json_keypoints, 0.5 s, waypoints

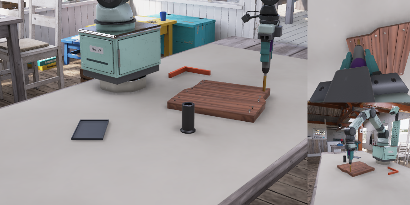R 522 207 159, 0 0 -100, 25 -97 0, 35. Camera 1287 -1265 583, -62 70 -34, 75 66 -1
{"arm": {"points": [522.4, 206.9, 279.4, 515.3, 233.8, 159.5, 528.9, 180.9, 159.3]}}

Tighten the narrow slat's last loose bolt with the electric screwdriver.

{"arm": {"points": [521.3, 207.2, 275.0, 516.3, 228.6, 154.9, 527.5, 184.8, 155.1]}}
